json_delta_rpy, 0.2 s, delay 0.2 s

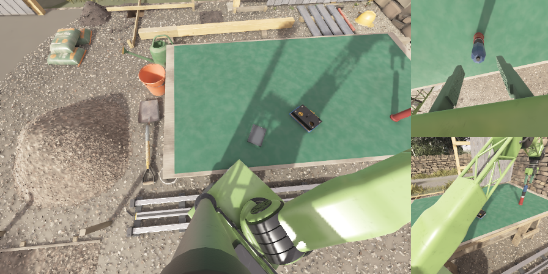R 1052 -258 257, 0 0 -100, 78 -63 0, 64. Base. Camera -21 235 713, 25 26 -93, 72 -69 0

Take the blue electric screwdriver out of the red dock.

{"arm": {"grip": 0.57}}
